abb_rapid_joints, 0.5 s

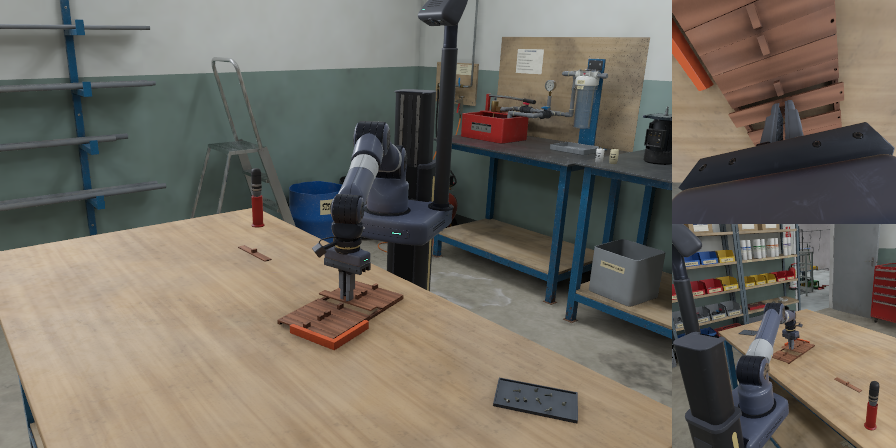R joints -15 73 32 0 74 24, 694 175 40, 0 0 -100, -15 -99 0, 7. Torso joints 455. Base. Camera 1920 819 660, -84 -46 -30, -48 88 0
MoveAbsJ [-15.5,73.4,32.0,0.0,74.3,24.2], vmax, fine, tool0;
g_MoveTo 6.7;
Set_torso [455.0];
Set_base [0.0,0.0,0.0];

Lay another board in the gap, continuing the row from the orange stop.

MoveAbsJ [-15.7,74.0,32.3,-0.6,73.3,24.5], vmax, fine, tool0;
g_MoveTo 4.2;
Set_base [-0.1,-0.2,0.0];
